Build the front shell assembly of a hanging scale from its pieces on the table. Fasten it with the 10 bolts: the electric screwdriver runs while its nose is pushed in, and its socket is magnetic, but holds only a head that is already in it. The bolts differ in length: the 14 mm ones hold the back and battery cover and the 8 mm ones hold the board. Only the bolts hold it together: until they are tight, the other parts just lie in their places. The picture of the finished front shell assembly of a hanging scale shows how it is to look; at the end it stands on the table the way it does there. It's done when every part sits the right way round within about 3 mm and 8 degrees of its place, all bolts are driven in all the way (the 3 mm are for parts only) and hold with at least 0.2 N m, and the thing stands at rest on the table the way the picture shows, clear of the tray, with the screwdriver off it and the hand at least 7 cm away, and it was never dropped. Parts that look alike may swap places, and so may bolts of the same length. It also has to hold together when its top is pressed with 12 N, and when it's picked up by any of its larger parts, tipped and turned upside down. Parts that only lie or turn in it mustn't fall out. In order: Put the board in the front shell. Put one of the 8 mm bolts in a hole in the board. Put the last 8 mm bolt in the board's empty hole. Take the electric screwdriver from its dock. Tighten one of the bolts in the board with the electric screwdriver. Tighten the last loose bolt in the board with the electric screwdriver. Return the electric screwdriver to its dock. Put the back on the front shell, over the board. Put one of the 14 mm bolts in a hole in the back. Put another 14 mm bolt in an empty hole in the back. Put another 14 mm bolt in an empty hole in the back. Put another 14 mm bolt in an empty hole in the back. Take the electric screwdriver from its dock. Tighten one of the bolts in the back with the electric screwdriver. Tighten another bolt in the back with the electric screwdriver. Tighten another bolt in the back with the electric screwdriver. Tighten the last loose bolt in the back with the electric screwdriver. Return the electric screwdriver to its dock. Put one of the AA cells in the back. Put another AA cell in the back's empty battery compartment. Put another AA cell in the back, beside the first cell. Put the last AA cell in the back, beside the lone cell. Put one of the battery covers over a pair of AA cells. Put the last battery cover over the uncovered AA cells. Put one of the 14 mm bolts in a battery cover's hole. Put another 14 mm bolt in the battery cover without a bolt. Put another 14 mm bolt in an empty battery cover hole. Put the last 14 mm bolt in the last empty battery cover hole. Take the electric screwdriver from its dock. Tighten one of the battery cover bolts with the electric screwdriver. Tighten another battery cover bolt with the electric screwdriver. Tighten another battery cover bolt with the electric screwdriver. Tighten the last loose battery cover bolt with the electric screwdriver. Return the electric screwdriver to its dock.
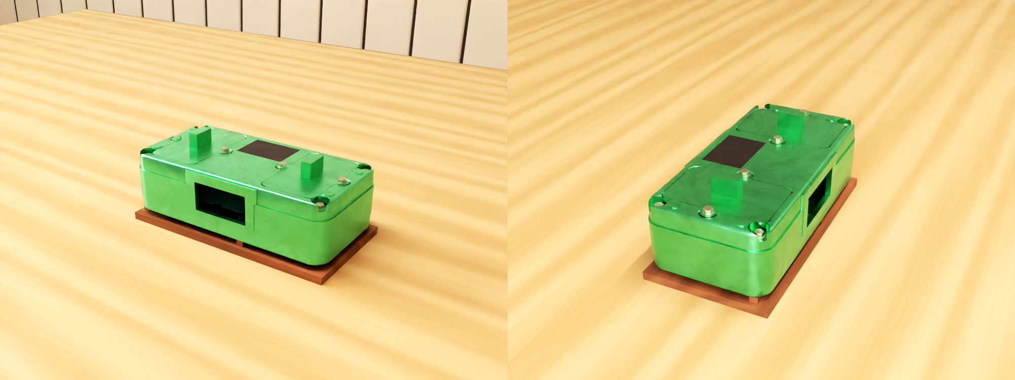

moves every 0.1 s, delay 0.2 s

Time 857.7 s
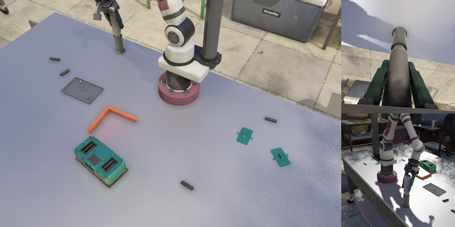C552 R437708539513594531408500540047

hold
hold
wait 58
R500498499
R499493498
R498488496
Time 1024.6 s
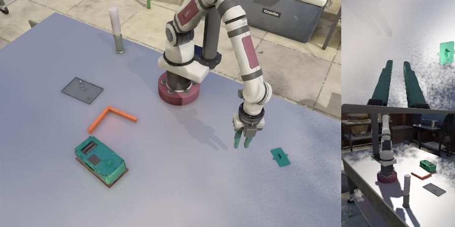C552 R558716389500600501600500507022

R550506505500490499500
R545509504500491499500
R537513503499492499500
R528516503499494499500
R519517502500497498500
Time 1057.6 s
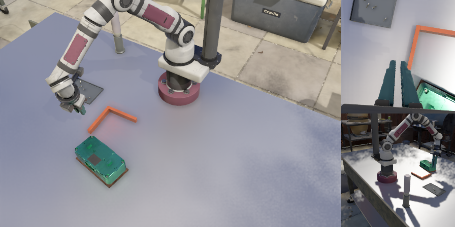C552 R415717430494590542595519473010

R482509555522486494500
R482509554522487493500
R483508550521488493500
R485508545519490493500
R488509538517492494500
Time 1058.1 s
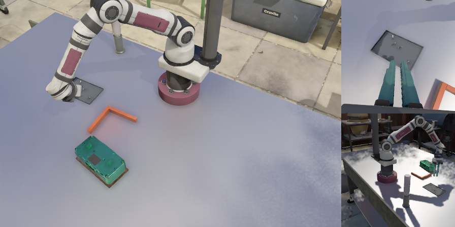C552 R405721459491569572599510503010

R490510529512494495500
R493511521507496497500
R496512514504498499500
R497511509
R498509504501499500500
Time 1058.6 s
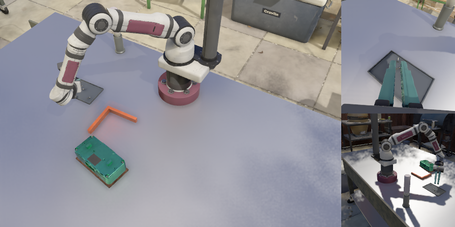C552 R401726473489555583599501513010

R499506501
R500503500
hold
hold
hold
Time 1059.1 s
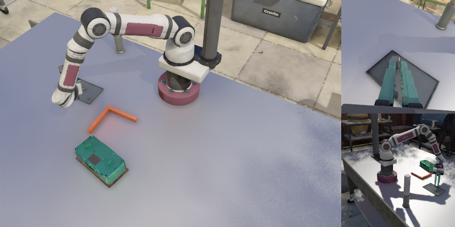C552 R400729474488554583599500514010

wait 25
R500502503
R500504507
R500506510
R500508511
R499508511
R499507511
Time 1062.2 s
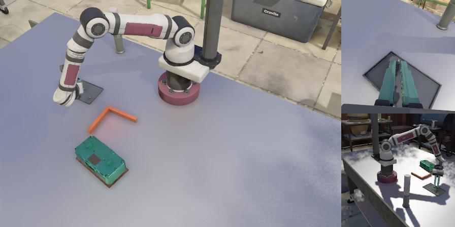C552 R400732478488554583599500514010

R500507509
R500506506
R500505503
R500503501
R500502500
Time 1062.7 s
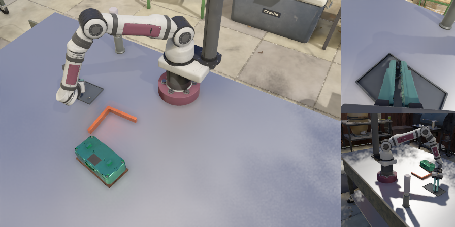C552 R400735482488554583599500514010

R500502500
R500502500
R500502500
hold
hold
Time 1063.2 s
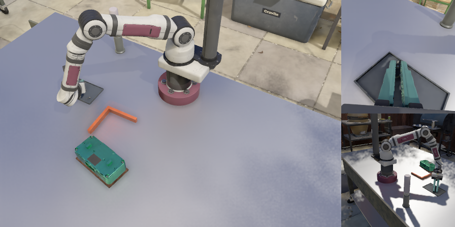C552 R400736482488554583599500514010

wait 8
R500501500500500500497
hold
R500501500500500500497
hold
hold
hold
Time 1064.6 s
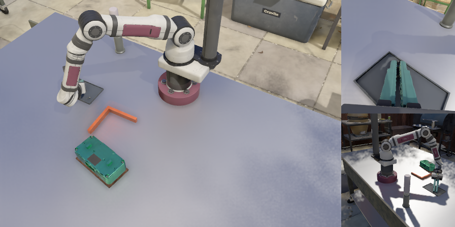C552 R400736482488554583599500514006

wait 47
R499499500
R499495500
R500488500
R501481499499499499500
R502473493495499496500
R503467484491499492500
R507469472486497487500
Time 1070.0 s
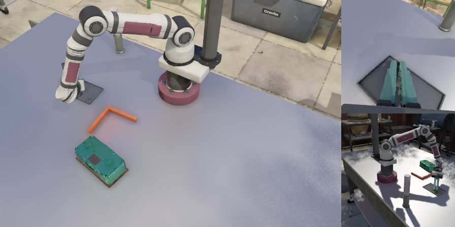C552 R400730482488556582599499515006

R510475460481496484500
R512482450478495483500
R513488445477494484500
R515492443476493484500
R515495442475492485500
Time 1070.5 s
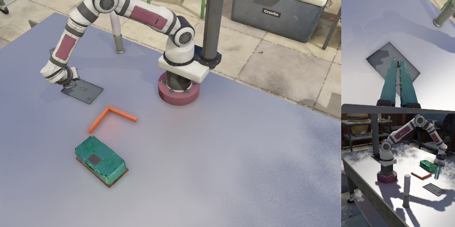C552 R405716462500580560595481526006

R515495441473492486500
R515495441472491487500
R515494441472491489500
R516494441472491491500
R515495442471491492500
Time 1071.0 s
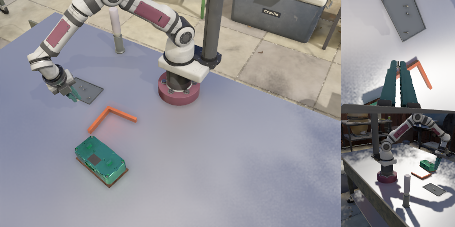C552 R413713431516597520583476551006

R514497444472491493500
R512501451476492495500
R509507462482495497500
R506513475488498499500
R503517486493499499500
